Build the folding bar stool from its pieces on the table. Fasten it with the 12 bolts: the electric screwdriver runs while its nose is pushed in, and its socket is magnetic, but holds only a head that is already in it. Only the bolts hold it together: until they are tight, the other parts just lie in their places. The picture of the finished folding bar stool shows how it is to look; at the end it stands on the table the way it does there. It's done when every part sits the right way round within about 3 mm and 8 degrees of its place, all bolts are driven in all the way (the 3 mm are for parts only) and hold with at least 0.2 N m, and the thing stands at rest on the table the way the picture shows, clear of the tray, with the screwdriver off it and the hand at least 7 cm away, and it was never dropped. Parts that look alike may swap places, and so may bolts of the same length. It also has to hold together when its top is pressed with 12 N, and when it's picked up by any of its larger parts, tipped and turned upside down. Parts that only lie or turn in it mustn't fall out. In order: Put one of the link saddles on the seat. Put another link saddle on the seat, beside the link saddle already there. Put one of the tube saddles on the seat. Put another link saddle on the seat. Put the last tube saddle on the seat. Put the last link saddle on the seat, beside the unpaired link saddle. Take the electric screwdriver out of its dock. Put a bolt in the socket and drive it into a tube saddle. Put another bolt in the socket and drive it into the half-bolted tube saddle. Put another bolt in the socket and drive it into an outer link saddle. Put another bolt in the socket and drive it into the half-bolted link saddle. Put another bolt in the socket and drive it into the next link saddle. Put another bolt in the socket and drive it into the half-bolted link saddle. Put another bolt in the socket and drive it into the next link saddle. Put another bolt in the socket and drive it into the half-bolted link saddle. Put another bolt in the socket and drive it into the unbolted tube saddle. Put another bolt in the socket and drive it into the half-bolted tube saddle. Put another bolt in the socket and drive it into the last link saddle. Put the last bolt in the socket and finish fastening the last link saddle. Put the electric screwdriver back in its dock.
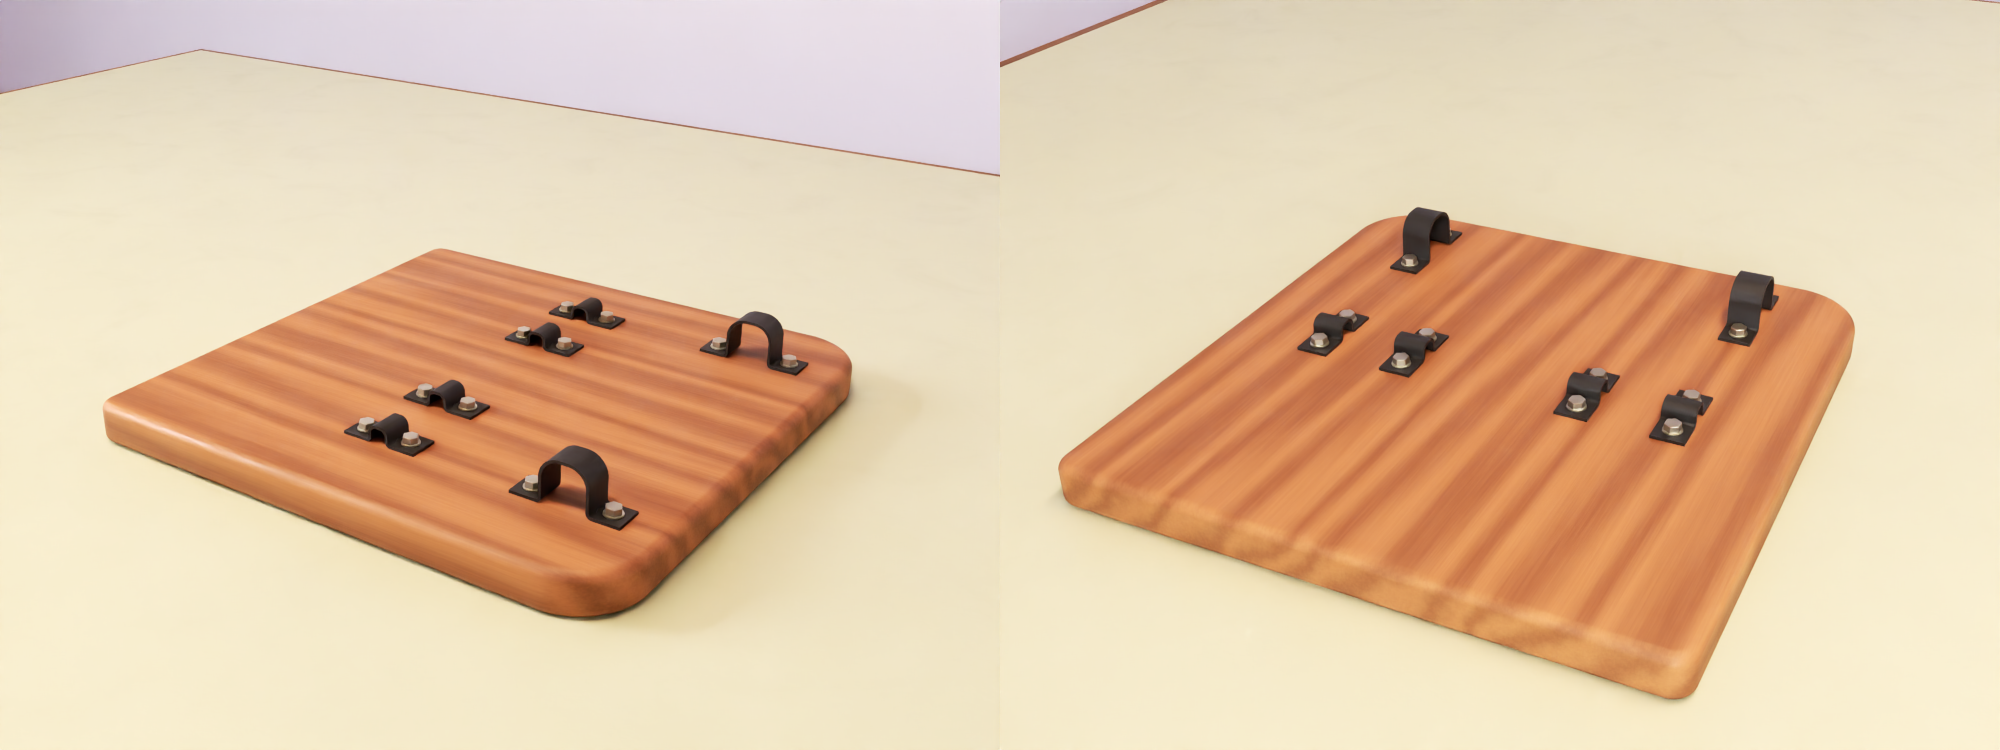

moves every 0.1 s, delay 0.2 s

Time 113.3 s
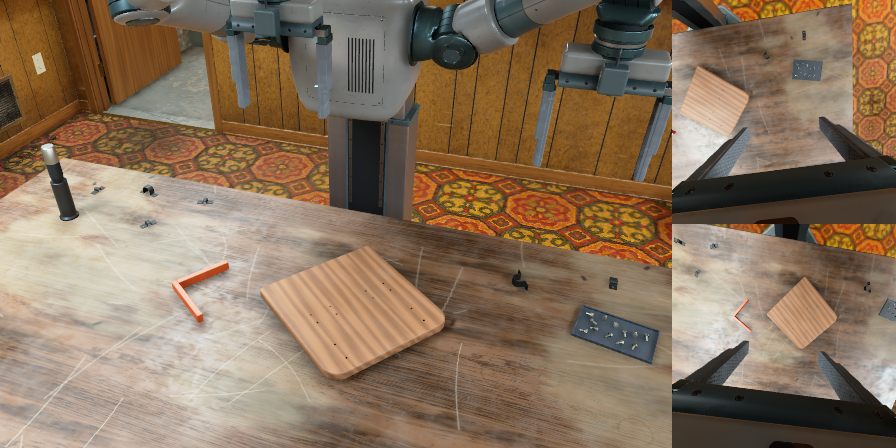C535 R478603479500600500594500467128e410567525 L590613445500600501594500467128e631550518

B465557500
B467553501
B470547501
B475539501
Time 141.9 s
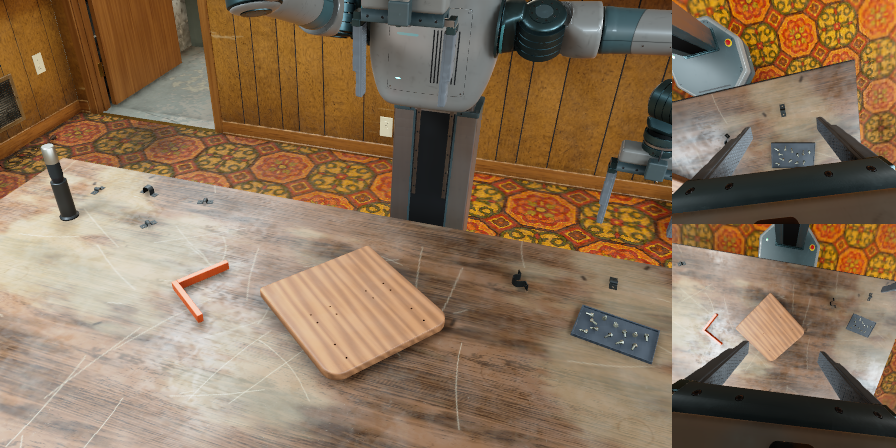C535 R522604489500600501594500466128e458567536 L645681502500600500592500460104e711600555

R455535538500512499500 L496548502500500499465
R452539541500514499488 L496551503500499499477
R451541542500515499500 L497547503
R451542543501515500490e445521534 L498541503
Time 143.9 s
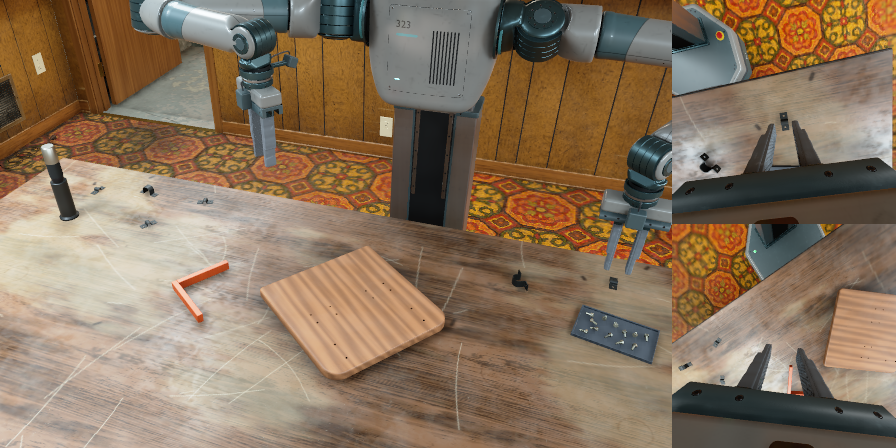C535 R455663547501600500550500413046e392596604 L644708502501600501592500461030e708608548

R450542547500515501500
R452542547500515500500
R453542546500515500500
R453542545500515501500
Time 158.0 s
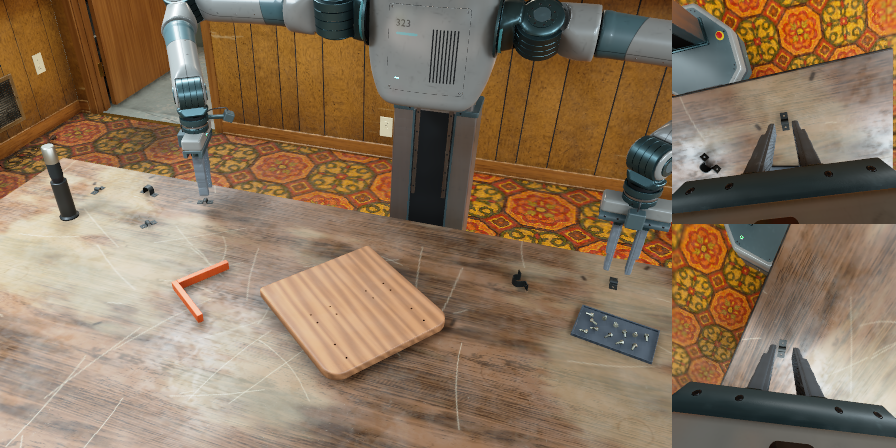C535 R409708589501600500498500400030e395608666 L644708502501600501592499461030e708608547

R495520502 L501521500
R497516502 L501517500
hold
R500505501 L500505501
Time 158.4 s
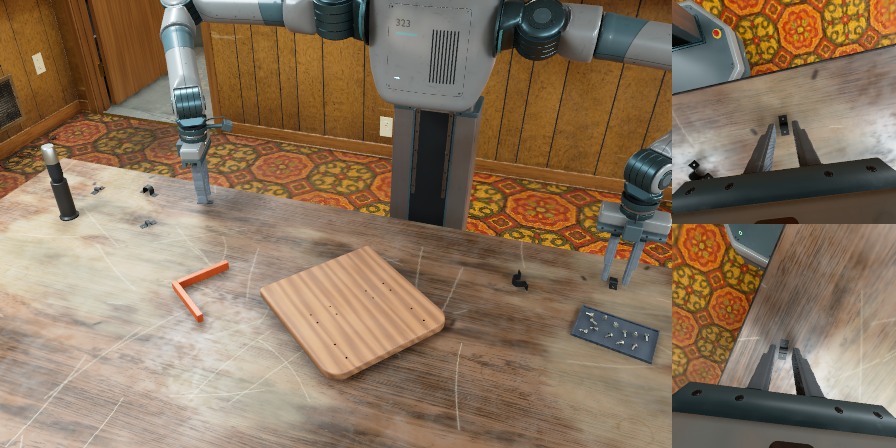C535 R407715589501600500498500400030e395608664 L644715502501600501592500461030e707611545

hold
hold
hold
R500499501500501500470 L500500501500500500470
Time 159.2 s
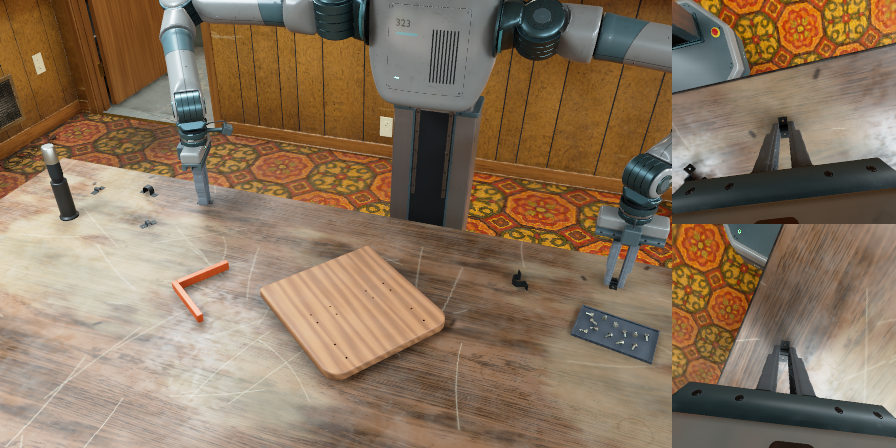C535 R407717590501600500497500400016e394609663 L644717502501600501592499461015e706612545

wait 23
L500495500
L497485500
L492471499500501500500
L481458498500504500500
L468453497500510500500
L452460497500518500500
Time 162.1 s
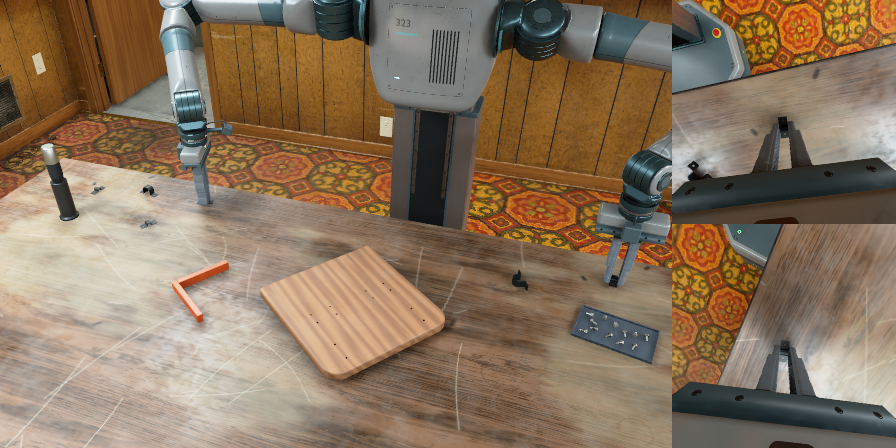C535 R407717590501600500497500400016e394609663 L643714502501600501592500461015e707611545

L439472497500526500500
L430485497500532500500e466535446
L426493497500536500500
L425497496500537500500
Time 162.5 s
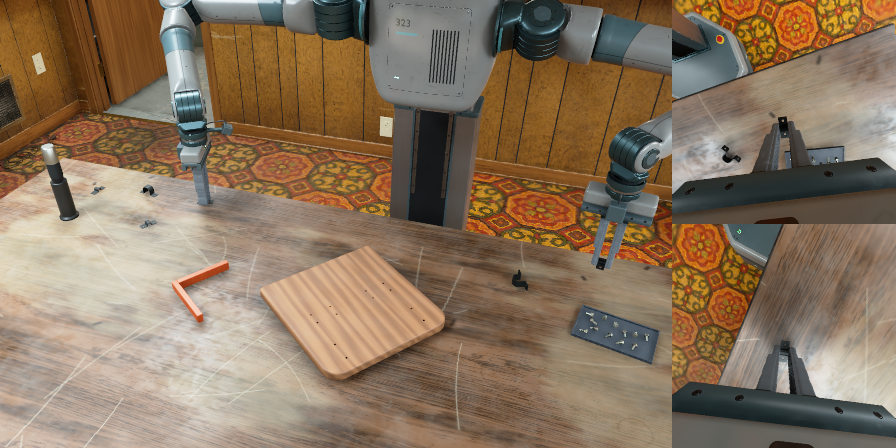C535 R406717590501600500497500400016e394609663 L634703501501600500587499451016e704614539

L425499496500538500500
L425499497500538501500
L425498497500538501500
L426497497500537501500e434523448
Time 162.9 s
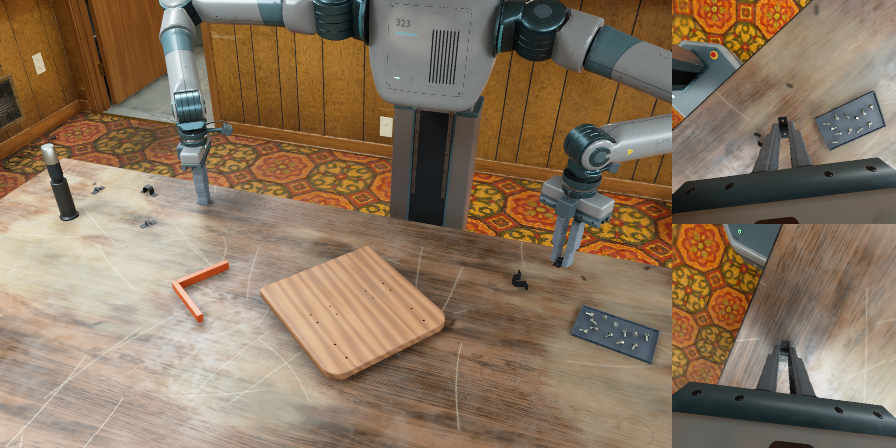C535 R406717590501600500497500400016e394609663 L609701500501600501560500420015e690626522

L426497497499537501500
L426498496499538501500
L425499496499538501500
L424499495499538500500
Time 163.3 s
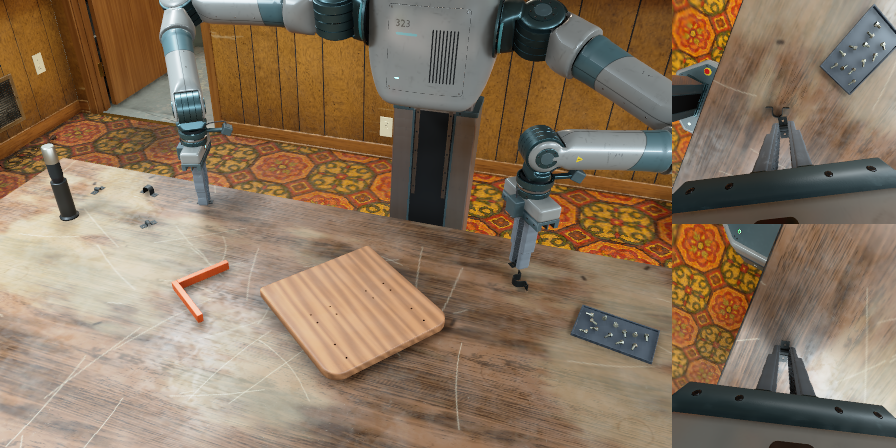C535 R406717590501600500497500400016e394609663 L586700499501600501525500403015e671634506

L423499495499538500500
L423498495499538500500
L424499496500537501500
L426499496500537501500
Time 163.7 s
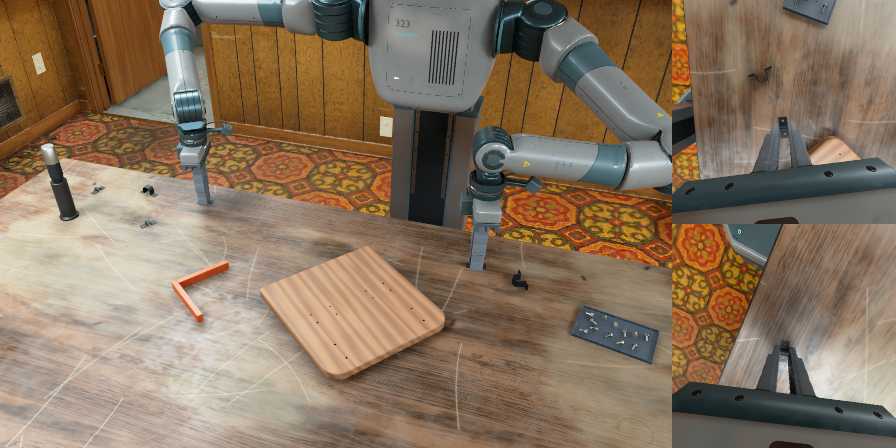C535 R406717590501600500497500400016e394609663 L564700497501600500485500401015e648638494

L429500496500537501500
L434501496499538501500
L442503497499537501500
L452506498499534501500
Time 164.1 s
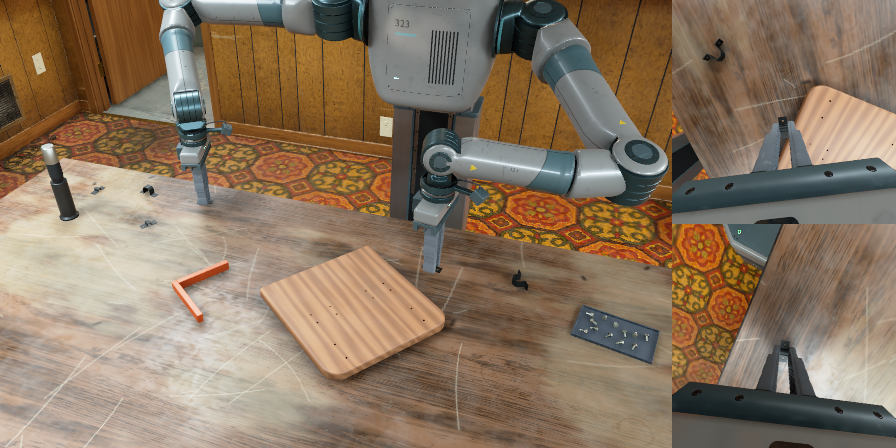C535 R406717590501600500497500400016e394609664 L541700496501600500448501415015e625639488

L464508499499528501500
L476508500499519501500
L486506500499511501500
L493503501500506501500
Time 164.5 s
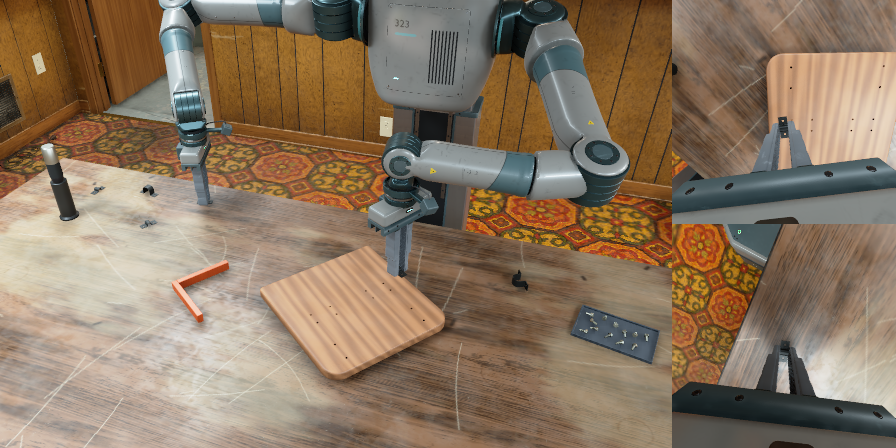C535 R406717590501600500497500400016e394609664 L524702495501600500421501439015e609638486

hold
hold
hold
hold
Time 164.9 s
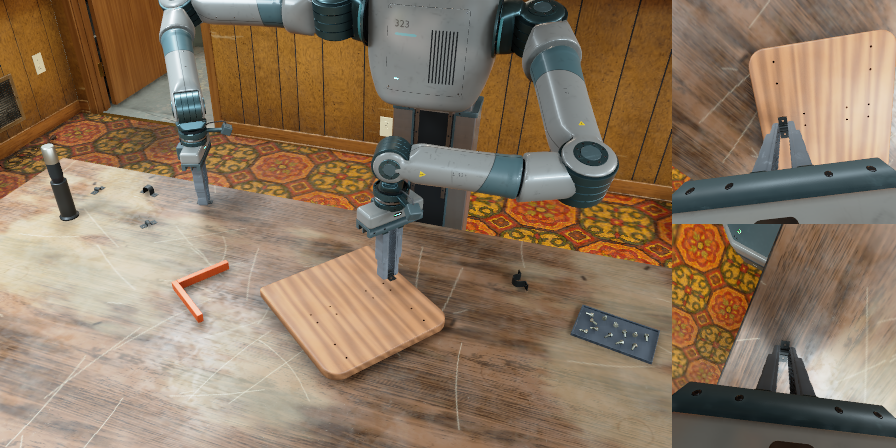C535 R406717590501600500497500400016e394609664 L521704495500600499415500447015e605638486

hold
hold
hold
hold
hold
hold
hold
hold
L501499500
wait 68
L501501501
L501506501
L501512502
L501515502
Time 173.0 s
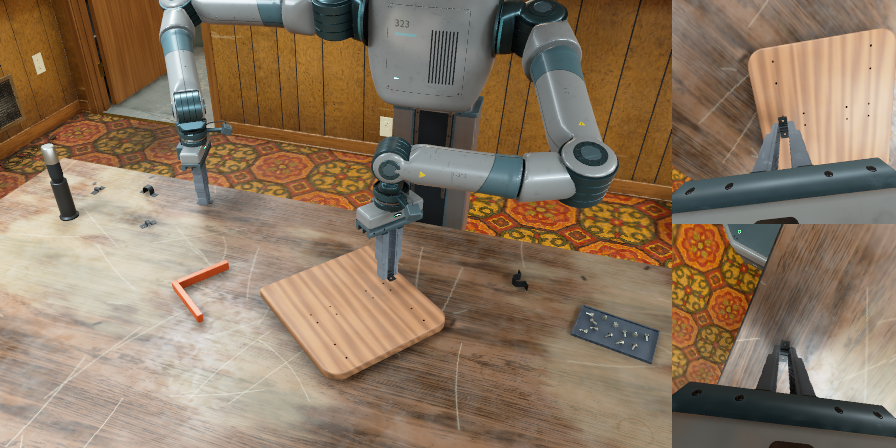C535 R406717590501600500497500400016e394609664 L520704495500600500415500447015e605638486

L501516502
L501515501
L501513501500499500500e499504502
L501510501
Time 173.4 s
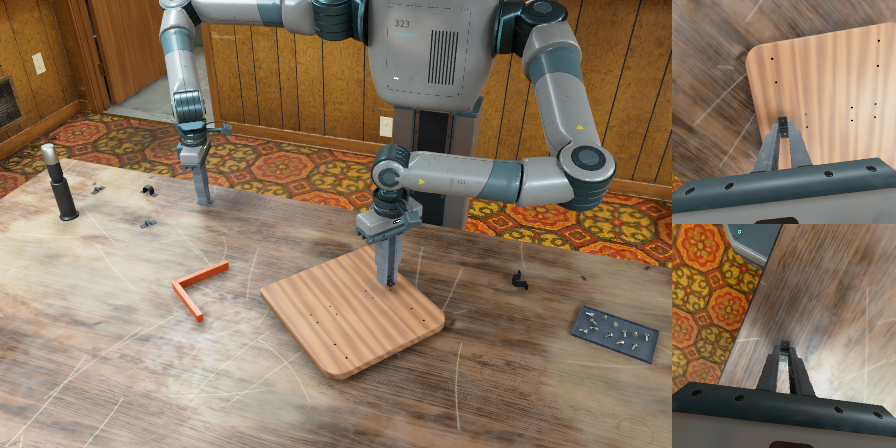C535 R406717590501600500497500400016e394609664 L520708496500600500415500448015e605640487

L501507500
hold
hold
hold
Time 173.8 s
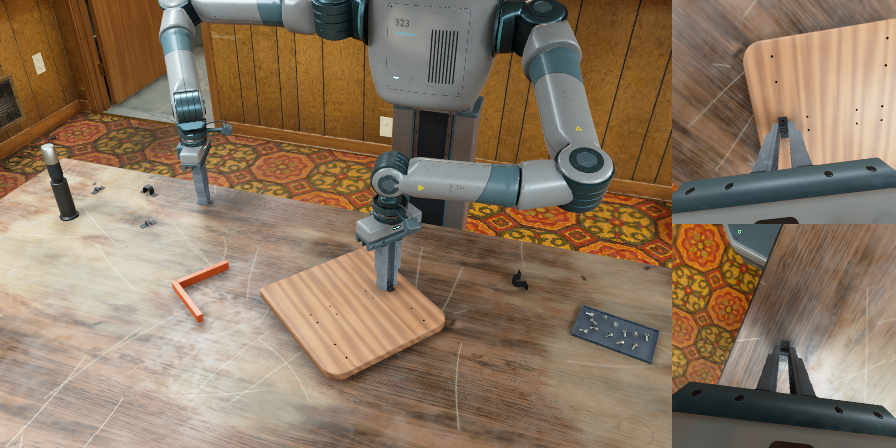C535 R406717590501600500497500400016e394608663 L520711496500600500415500447015e605642488

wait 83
R502498500 L501499501500500500514
R503488499 L501499501500500500511
R506476496
R512461490 L501496501
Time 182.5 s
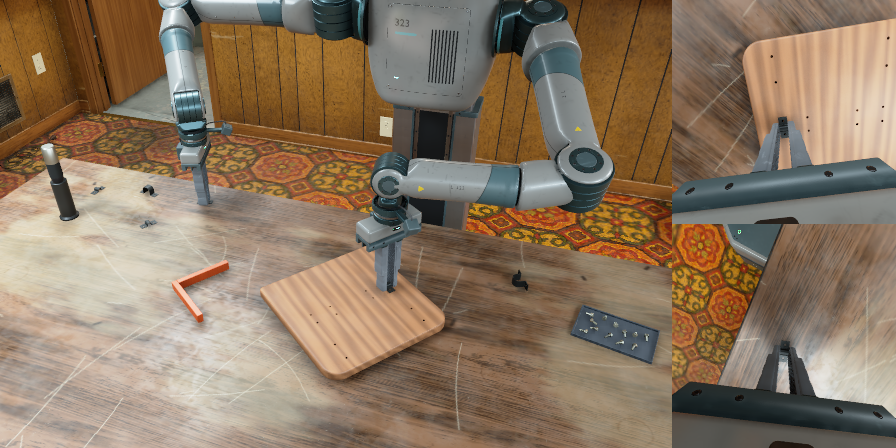C535 R406717590501600500497500400016e394608663 L520712496500600500415500447028e605642488

R520453483500502500500 L502491501
R531457473500505500500 L502485500
R541468463500508500500 L502479500
R549481455500510500500 L508476501
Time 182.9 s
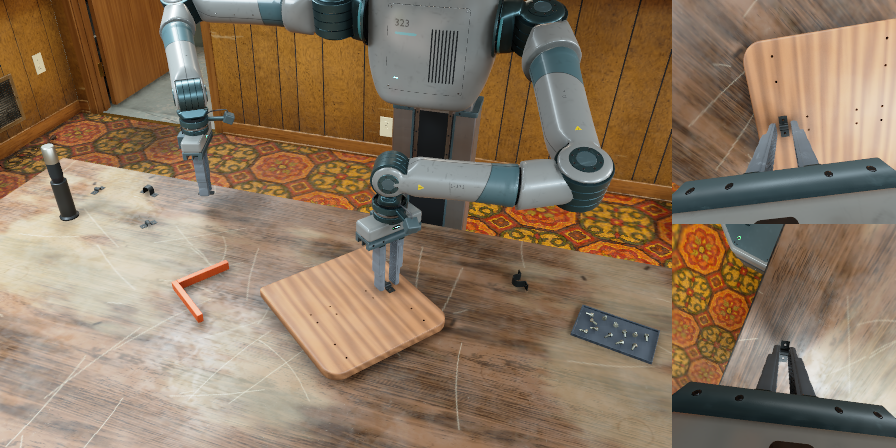C535 R410707586501600500496500400016e395608665 L520711496500600500415500447026e605641487

R554490451500512500500e485505426 L517475502500500500506
R555495450500514500500 L534478504500496500500
R556496449500514500500e492502413 L551483507500492500509
R557498450500515500500 L565489509500484500500
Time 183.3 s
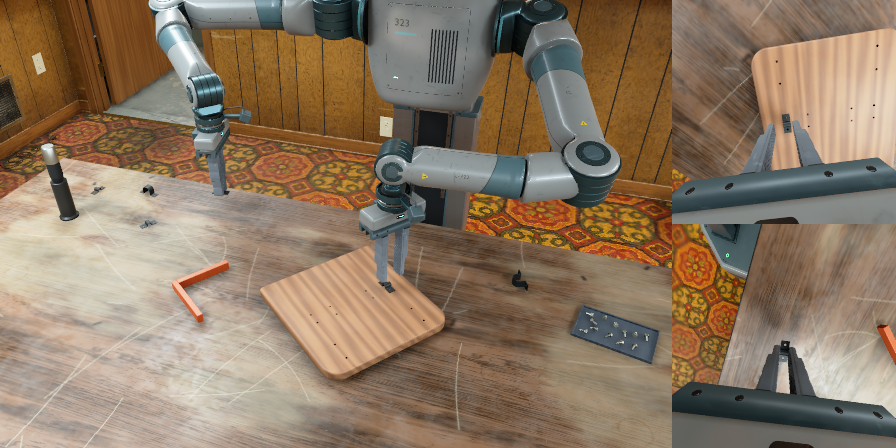C535 R421701575500600500487500401016e391609650 L522705496500600500415500447033e607638486

R557498450500515500500 L572493510500477500509
R557499450499515500500e508505411 L574496509501471500500
R557500449499515500500 L576497509501468500509
R556500449499514500500 L576499509501467499500e574499521
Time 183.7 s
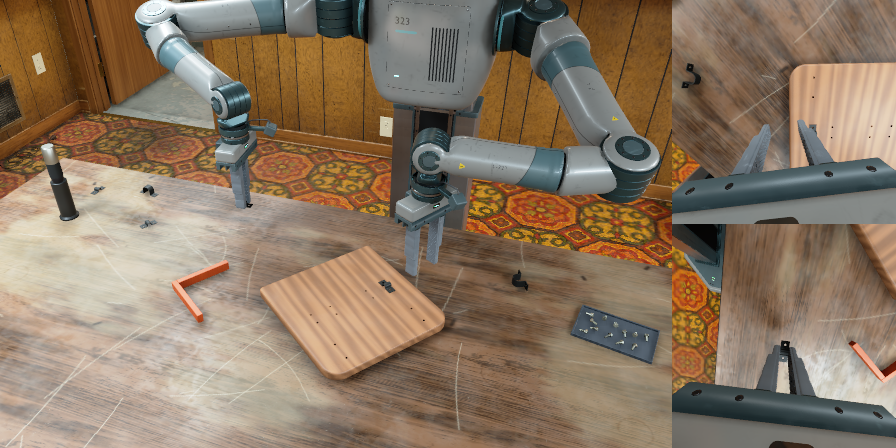C535 R440700557500600501470501405016e389610624 L541701498500600499425499434051e623636487

R555497449500514500500 L577498508500467499509
R555497451500514500500 L578500510500467499500
R554498452499515500500 L578501511500467500500
R555499451499515500500 L573504512501466500500
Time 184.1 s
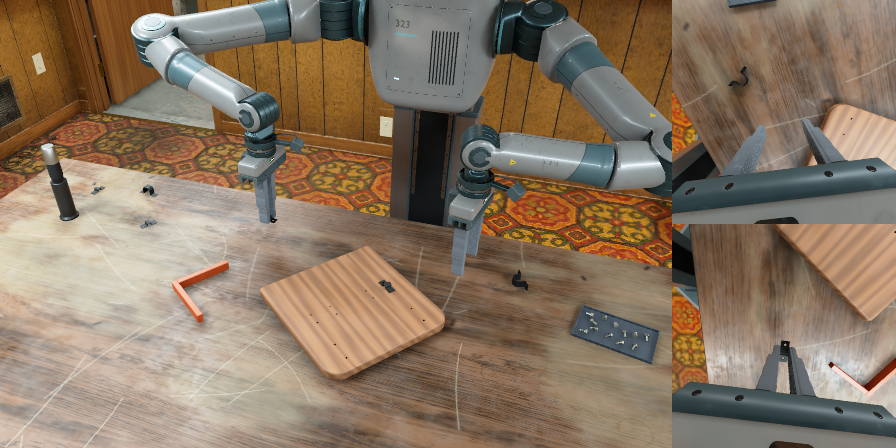C535 R456700541500600501456500410016e393611598 L564700500500600499452500412069e646636492

R556500450499515499500 L566507510501466500500
R557500449499515499500 L554514508501468499500
R556500449499514500500e546507436 L542518506500471499506
R555499448499514500500 L528518504500478499500
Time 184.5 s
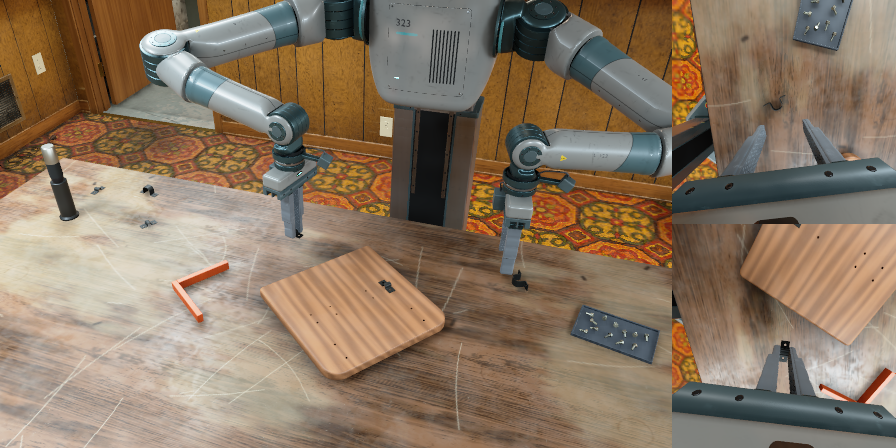C535 R472700526500600501442500418016e403614576 L586702503500600500485500401069e668634504

R554499448499514500500 L518515503500485499500
R554500449499515500500 L510509502500492500497
R554501451499515500500 L505504502500496500500
R550502455499515500500
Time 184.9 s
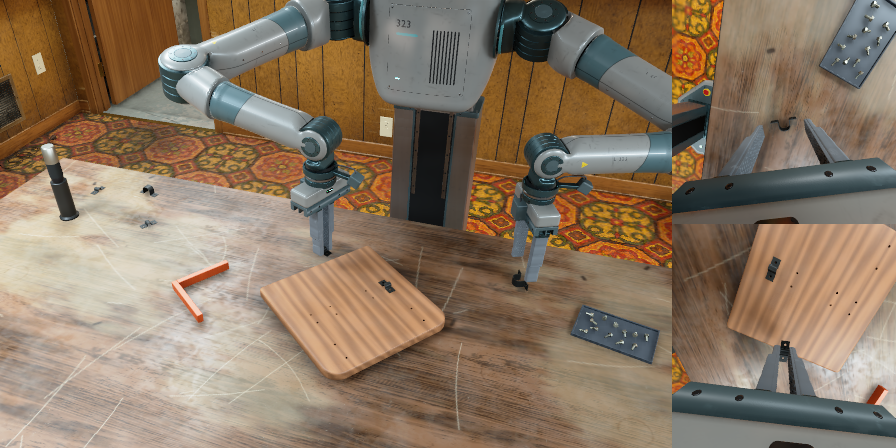C535 R489700510500600501431500428016e417616557 L595707503501600500508500400075e678634512

R545502460499514500500
R537504467499513499500
R529506474499511499500 L499499501
R520507482499509499500
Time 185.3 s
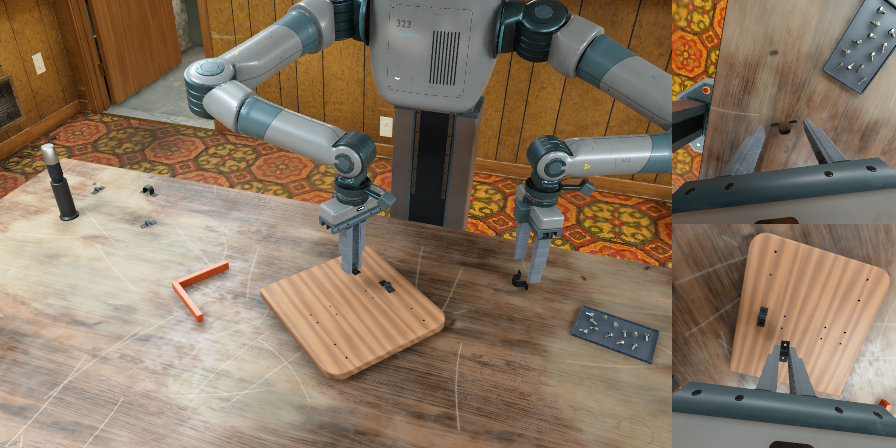C535 R503701496499600501420500439016e432619543 L596708504500600500511500401072e679634513

R513506489
hold
R503501498
R501500500
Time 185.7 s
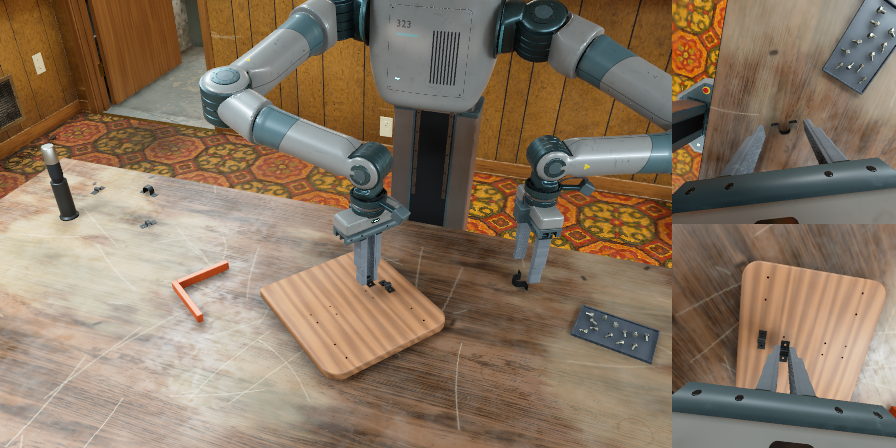C535 R510703490500600501415500447016e440621538 L596708504500600500511500401072e679634513

hold
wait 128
R500502501e503499498 L500504501500499500500
R501508501 L500512501500498500500
R501513501 L500519502500497500500
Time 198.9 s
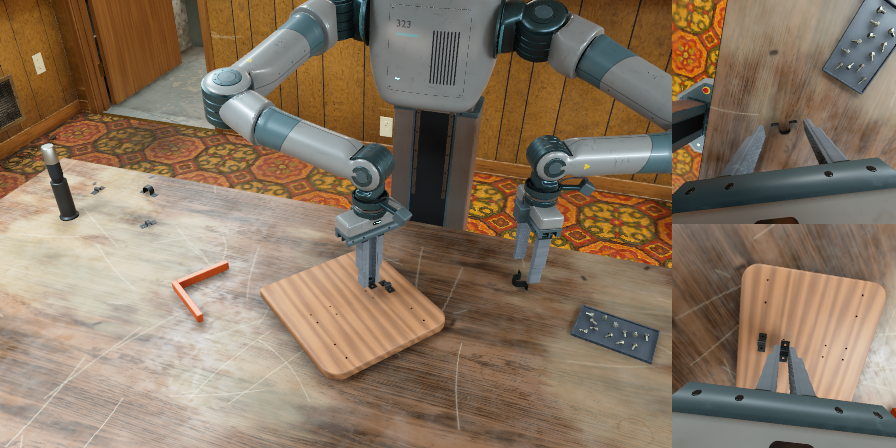C535 R510704489500600500415500447016e441622537 L596708503500600500511500401072e679634513

R501515501 L501522502500497500500
R500515501 L500520502500497500500
R500514502 L500516501
R500512502 L500511501
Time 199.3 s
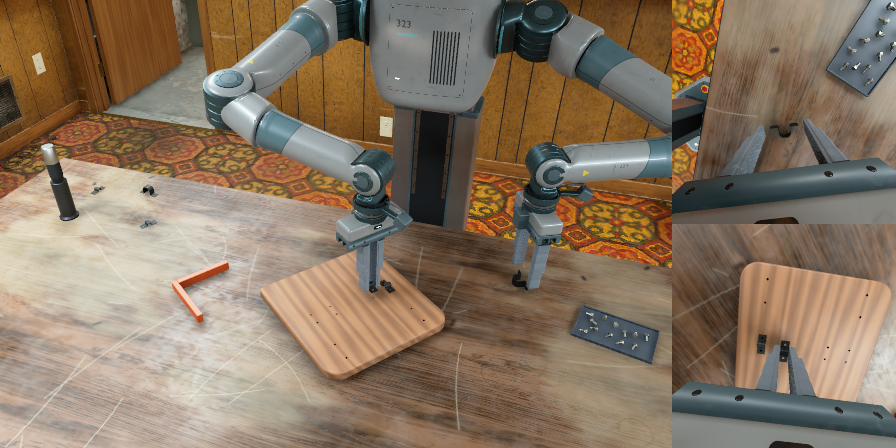C535 R511707489500600500415500447016e442622537 L596713504500600500513500401072e679636513

R500509501
R500506501
hold
hold
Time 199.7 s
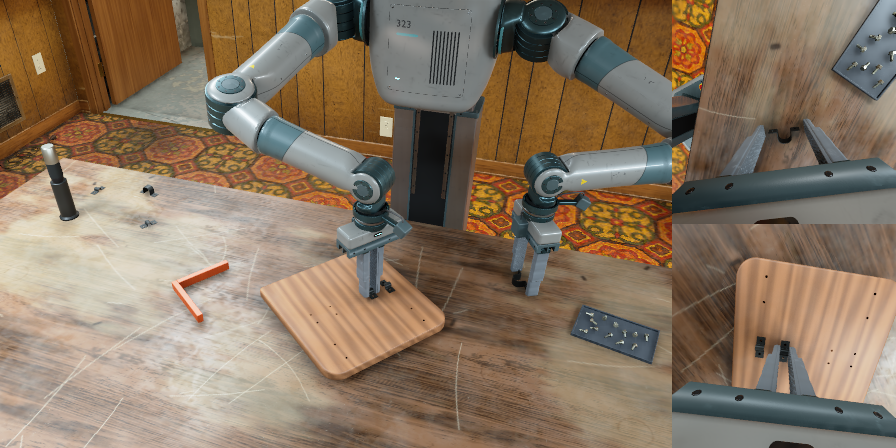C535 R511711490500600500415500447016e443625537 L596717504500600501515500401072e679638514

hold
L500499501500500500460
L500499501500500500460
L500499501500500500460
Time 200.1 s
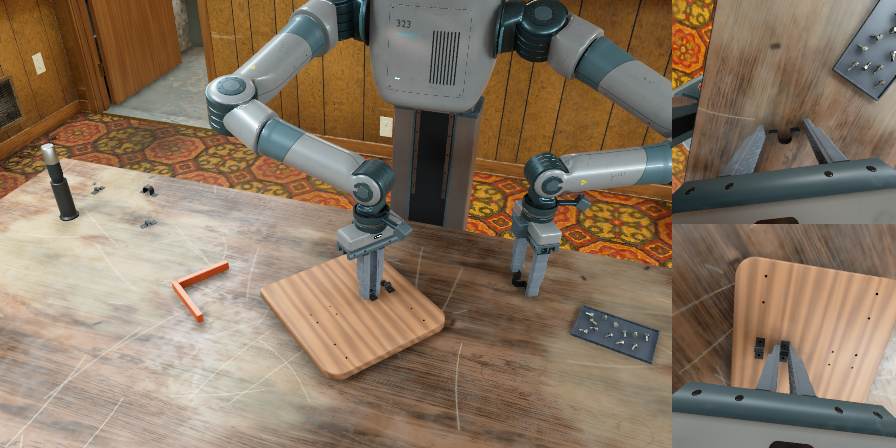C535 R511712489500600500415500447016e443626537 L596717504500600500515500401072e679638514

L500499501500500500490
L500499501500500500490
L499499501500500500490
hold
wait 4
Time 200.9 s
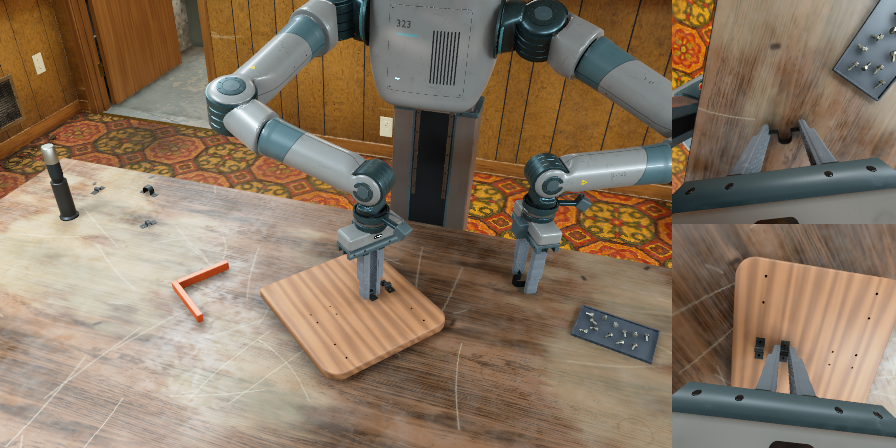C535 R511712489500600500415500447016e443626537 L596717504500600501515501401054e679638514

hold
hold
hold
L500499501
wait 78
R499500501500500500514 L499496501
R499500501500500500512 L498488501
R499498501 L495476500499500500500
R500494501 L492461499499501503500e501482494
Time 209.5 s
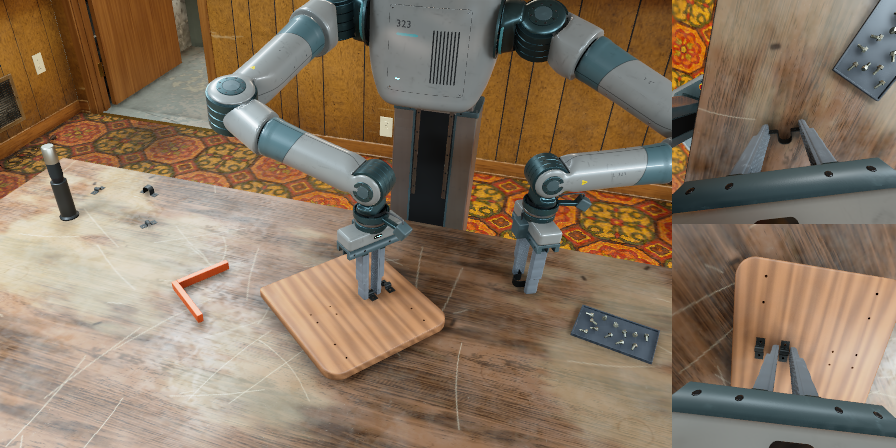C535 R511712490500600500415500447030e443626537 L596717504500600501515501401054e679638514

R500488501 L487451498499503508500
R500481501 L477446497498505517500
R500474501500501500500 L466449496498508525500
R500468501500504500500 L454458494498510532500
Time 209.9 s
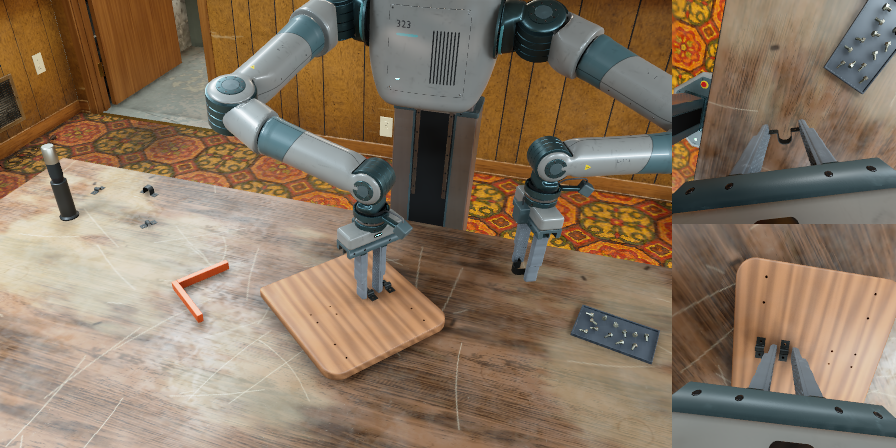C535 R511710489500600500415500447028e443625537 L593706503496600500513500401054e680634513

R500461501500509500500 L444467493498511537500
R501448501500516500500 L438475492499512540500
R502436502500522500504 L435479492500511542500
R503428503500526500500 L433481492502511543500
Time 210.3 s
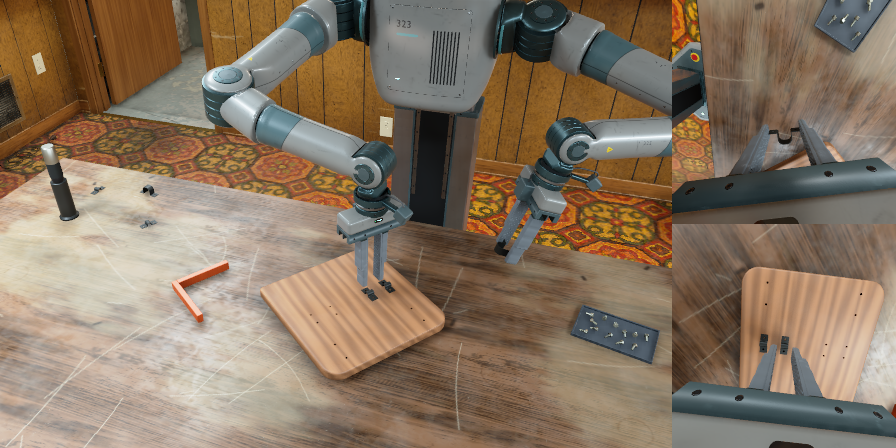C535 R511701489500600500413500451028e442620537 L580694501466594501503502400054e686628517

R506425504500529500500 L433481491503511543500
R515427505500530500500e511456493 L433481490504510542500
R526434506501530500500 L435482488505510542500
R541452509501530500500 L440484487507509541500
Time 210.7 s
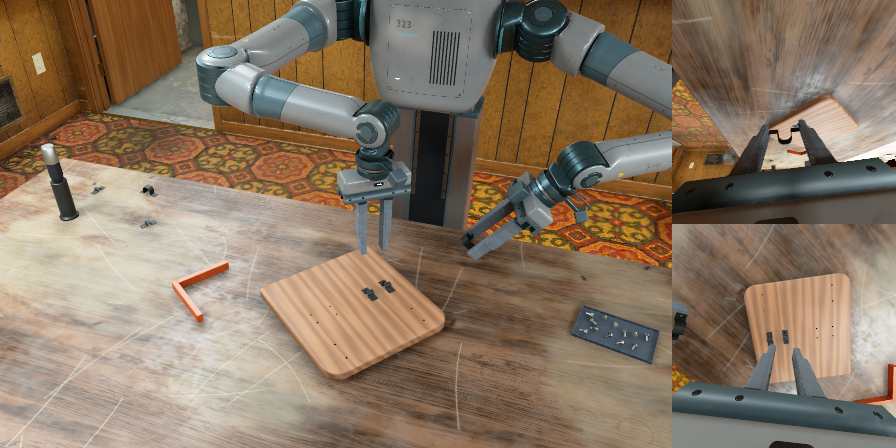C535 R512680490500600500403500476032e441610536 L560689500430571511489504401054e688632520

R550471511501530500503 L447486488508509541500
R550490513500530500500 L456487490509508540500
R543501512500528500496 L464487493510508537500
R531507510500522500500 L474489496508506530500
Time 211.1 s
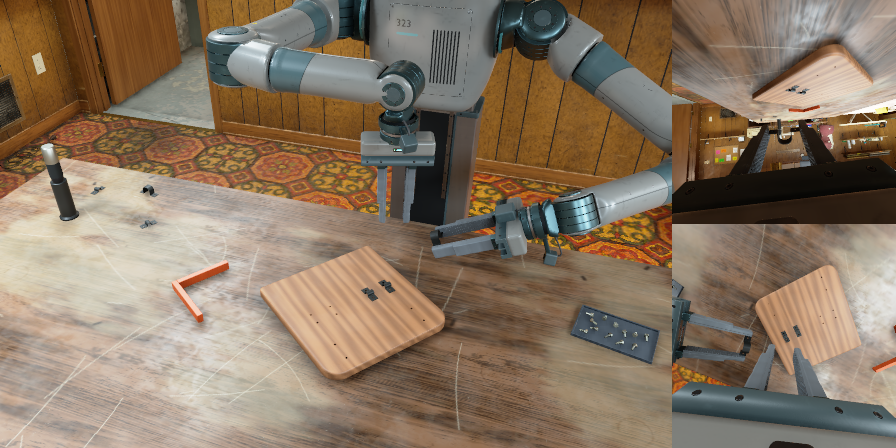C535 R524666492500600500400500508035e447599533 L542684497410535525475505403054e679647519

R519509507500516500500 L482491498506504522500
R510507504 L489494500504502513500
R504504502500505500500 Le489512501
hold
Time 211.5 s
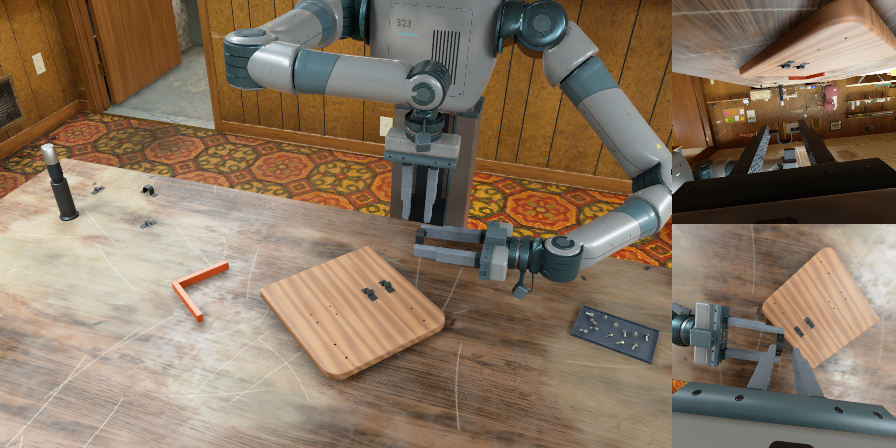C535 R534668494500600500405500531030e456599529 L534681495406504533468504406054e667668523

L499499502500500501500
hold
hold
hold
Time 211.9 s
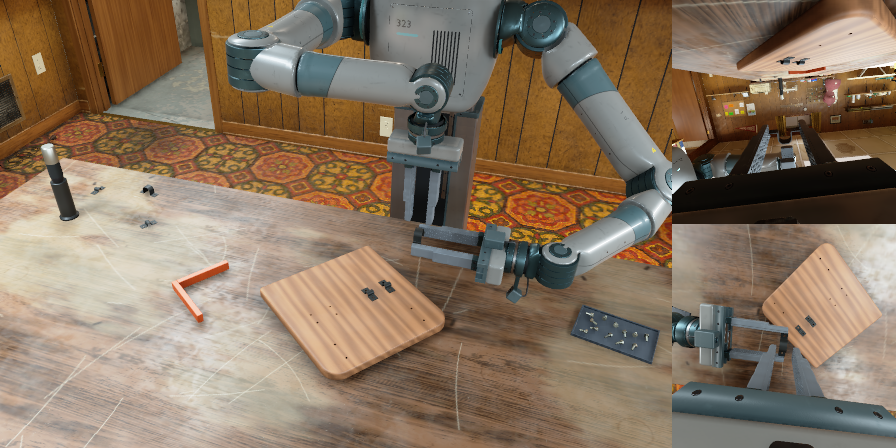C535 R535669494500600500406499533030e457599528 L534681495406500533467505406054e665671524

hold
hold
hold
hold
R500499502
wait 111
R499503501
R499512501
R500522501
R501527501500499500500
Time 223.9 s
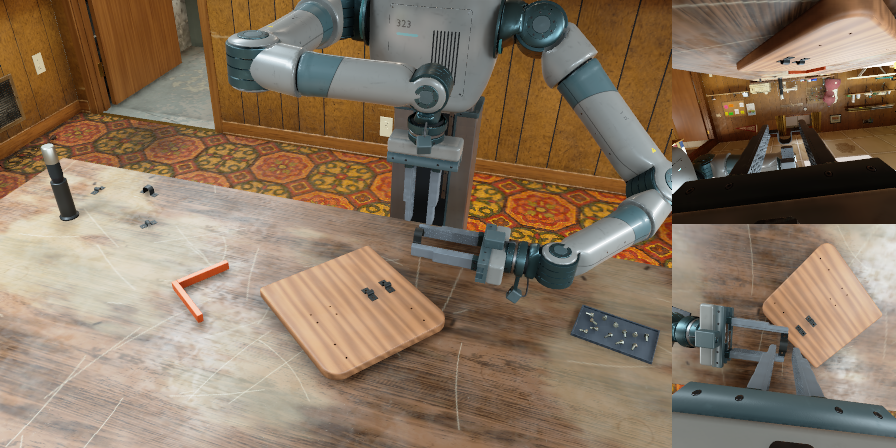C535 R535669494500600500406500533030e457600528 L534681495406500533467504406054e665671524

R502526502
R501522502
R500515502
hold
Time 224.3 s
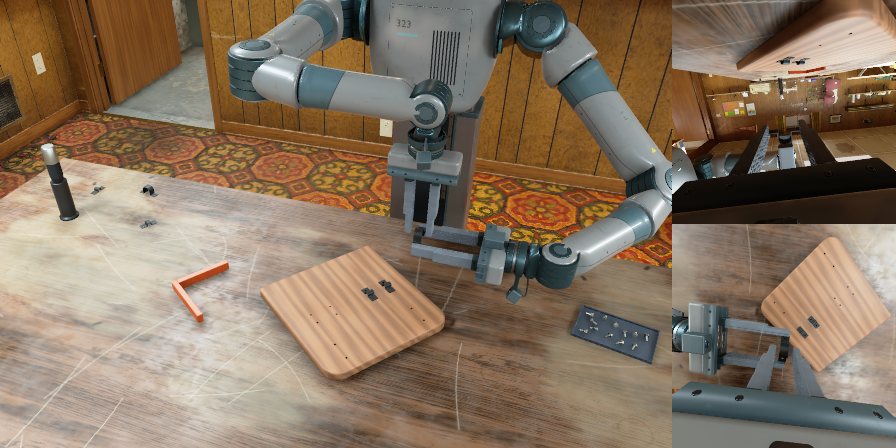C535 R535677494499600501406499533030e457604528 L534681495406500533467504406054e665671524

hold
R500501501
hold
R500500501500500500470
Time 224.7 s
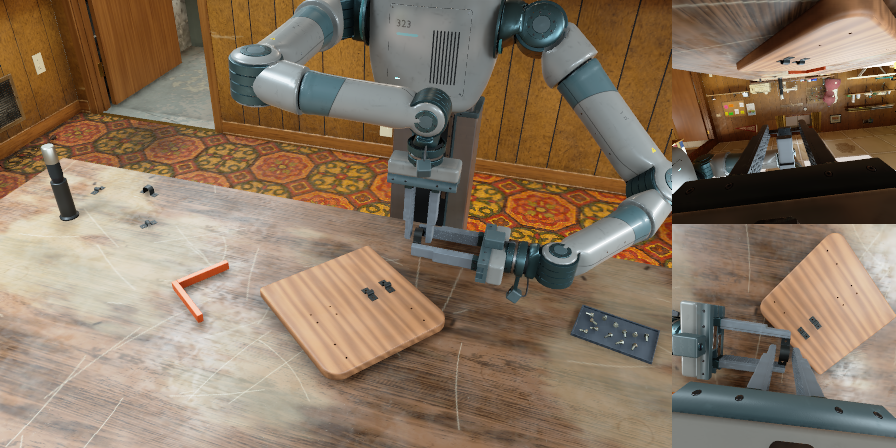C535 R535680494500600501405499532030e458606528 L534681495406500533467504406054e665671524

hold
hold
hold
hold
